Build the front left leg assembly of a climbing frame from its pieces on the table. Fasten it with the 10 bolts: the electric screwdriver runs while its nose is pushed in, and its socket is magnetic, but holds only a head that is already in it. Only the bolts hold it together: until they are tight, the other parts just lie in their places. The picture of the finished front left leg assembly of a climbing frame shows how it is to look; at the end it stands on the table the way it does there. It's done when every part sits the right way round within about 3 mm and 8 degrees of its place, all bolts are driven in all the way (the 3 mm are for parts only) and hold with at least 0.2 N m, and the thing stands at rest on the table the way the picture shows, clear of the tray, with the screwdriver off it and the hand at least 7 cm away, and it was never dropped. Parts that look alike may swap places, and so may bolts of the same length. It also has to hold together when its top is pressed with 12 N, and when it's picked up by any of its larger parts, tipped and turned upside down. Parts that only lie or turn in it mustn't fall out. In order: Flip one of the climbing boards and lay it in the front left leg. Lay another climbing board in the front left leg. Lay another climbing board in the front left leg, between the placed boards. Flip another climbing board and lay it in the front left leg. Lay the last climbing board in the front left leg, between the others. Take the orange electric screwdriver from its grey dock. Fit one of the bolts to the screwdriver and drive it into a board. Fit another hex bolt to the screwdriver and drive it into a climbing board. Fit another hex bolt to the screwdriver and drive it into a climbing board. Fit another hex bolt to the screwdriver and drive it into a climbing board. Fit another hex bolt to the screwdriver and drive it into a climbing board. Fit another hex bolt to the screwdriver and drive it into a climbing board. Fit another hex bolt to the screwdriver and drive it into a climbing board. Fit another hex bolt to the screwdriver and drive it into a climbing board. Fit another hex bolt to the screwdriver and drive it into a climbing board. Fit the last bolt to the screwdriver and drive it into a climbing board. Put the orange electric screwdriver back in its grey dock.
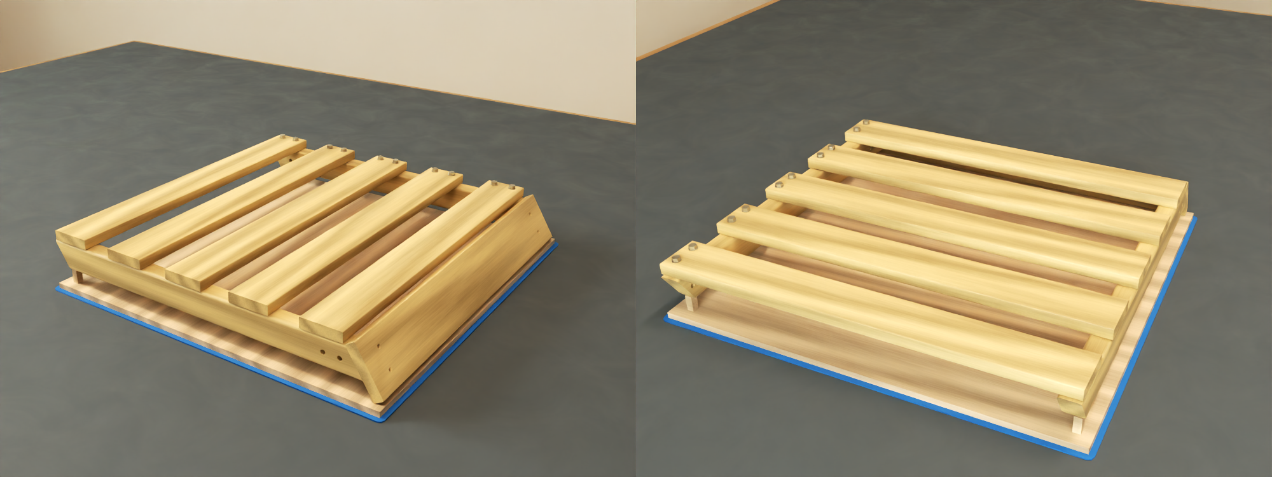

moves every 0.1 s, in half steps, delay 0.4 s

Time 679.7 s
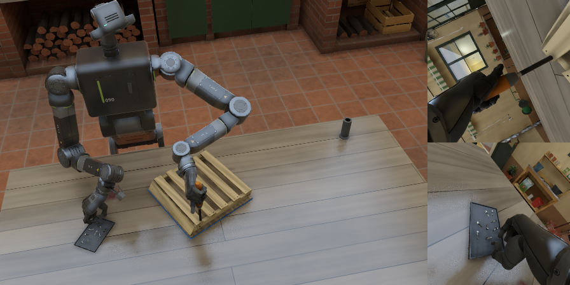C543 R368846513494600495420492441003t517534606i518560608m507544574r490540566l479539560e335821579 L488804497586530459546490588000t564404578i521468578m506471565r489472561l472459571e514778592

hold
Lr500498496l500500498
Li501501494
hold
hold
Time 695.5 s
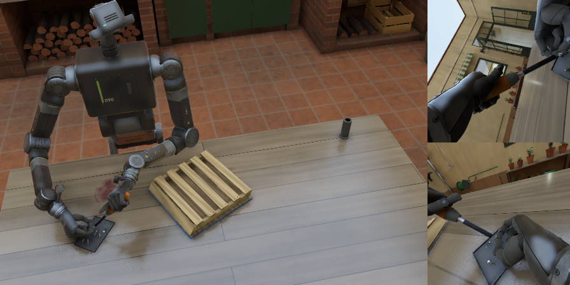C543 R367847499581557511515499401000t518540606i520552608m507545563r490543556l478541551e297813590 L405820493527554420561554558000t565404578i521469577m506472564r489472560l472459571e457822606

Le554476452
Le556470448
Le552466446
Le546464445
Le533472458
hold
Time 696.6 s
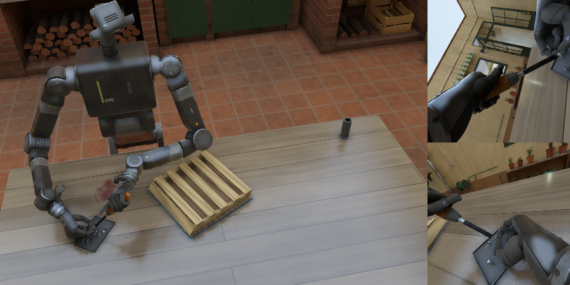C543 R367848499581557511515499401000t518540606i520552608m507545563r490543556l478541551e297813590 L405820493527554420561554558000t565404578i521469577m506472564r489472560l472459571e473813589

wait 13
Rt502504498
hold
hold
R501496502t501505498
hold
hold
Rt499506497
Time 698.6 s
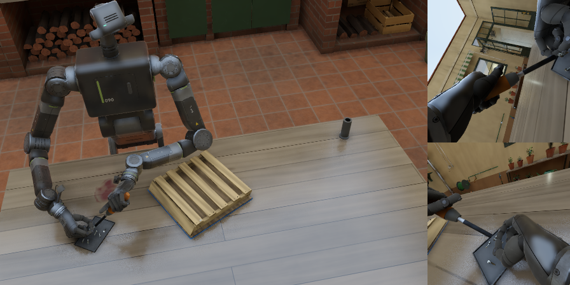C543 R366848499581557511515499401000t519539606i520551607m507545563r490543556l478541551e297813590 L405820493527554420561554558000t565404578i521469577m506472564r489472560l472459571e473813589

L501498504
L501500504
Ri500495497 L499500506
L498500504
L497500503
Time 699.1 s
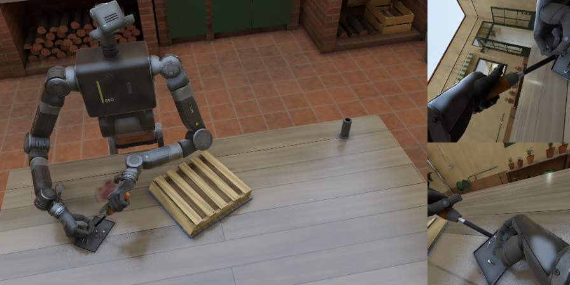C543 R366847499581557511515499401000t519541606i520550607m507545563r490543556l478541551e297813590 L405820493527554420561554558000t565404578i521469577m506472564r489472560l472459571e473813589

hold
L500498500
hold
hold
hold
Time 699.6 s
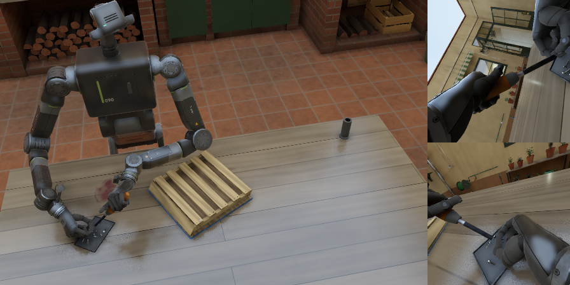C543 R366847499581557511515499401000t518541606i519550607m507545563r490543556l478541551e297813590 L404821494527554420561554558000t565404578i521469577m506472564r489472560l472459571e472813590

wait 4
L503498500
hold
hold
L506494501
L510488502
L515482503
L521476504
L528470503
L532468505
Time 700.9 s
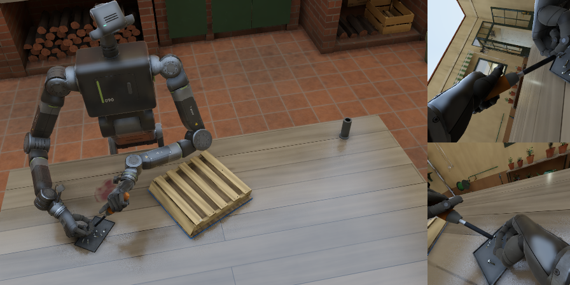C543 R366847499581557511515499401000t518541606i519550607m507545563r490543556l478541551e297813590 L404821494527554421561554558000t565404578i521469577m506472564r489472560l472459571e472813590

L529470507
L522476505
L515482503
hold
hold
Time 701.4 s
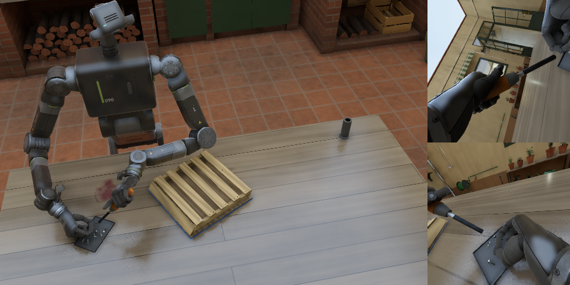C543 R366847499581557511515499401000t518541606i519550607m507545563r490543556l478541551e297813590 L410815494527554420561554558000t565404578i521469577m506472564r489472560l472459571e478811590

hold
hold
hold
hold
hold
hold
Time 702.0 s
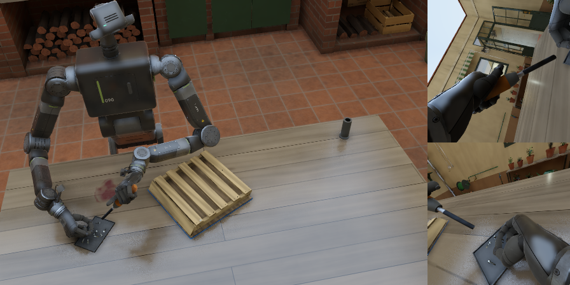C543 R366847499581557511515499401000t518541606i519550607m507545563r490543556l478541551e297813590 L413811495527554421561554558000t565404578i521469577m506472564r489472560l472459571e481810590

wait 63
R500498500498500501500 L504496502
R500490500498500504500t500503498i501498499m500500502r500499502l500499501 L518492503e518490501
R497480497498500510500t499498499i499504500m500500504r500500504l500499503 L535486505
R494470492496500524500t499494500i498509500m500499509r500498505l501498507 L562478510
R487466487493500539500i499509501m499499509r500498507 L582472513500500503500
R479466483491498553500i499505501 L592468516e577460533
R475470482490500562500m500500502r500499503l500500502 L587468515500498503500
R474474480487500564500m500500501r500500502 L561474512
R475476479487500564500t500499500l500500501 L537484508
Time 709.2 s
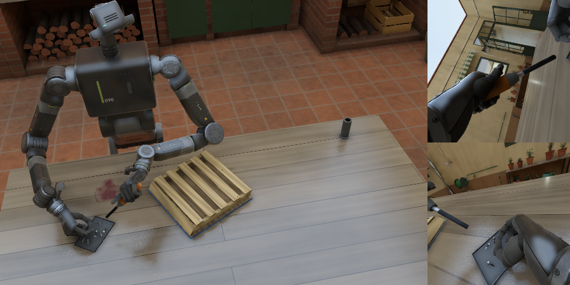C543 R365844498577563510515498401000t518539606i519554607m507544568r490542560l478540554e295811589 L419809496527554420561554558000t565404578i521469577m506472564r489472560l472459571e487807592

R475478479489500563500 L515490503
R479478481489500557500
R483484485492500545500
R488488492495500529500 L501498502
R495494497497500515500
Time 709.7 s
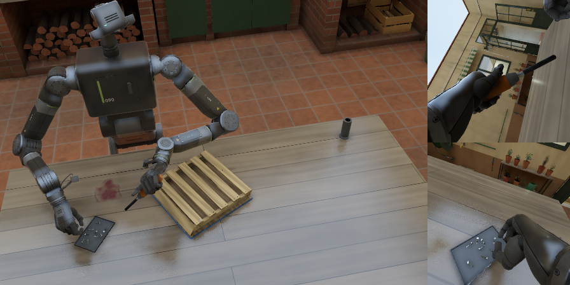C543 R358837493534594503516497401002t517535606i518559608m506543574r490540566l479539559e292806578 L438803499526554420560555558000t565404578i521469577m506472564r489472560l472459571e502799600

hold
hold
hold
hold
hold
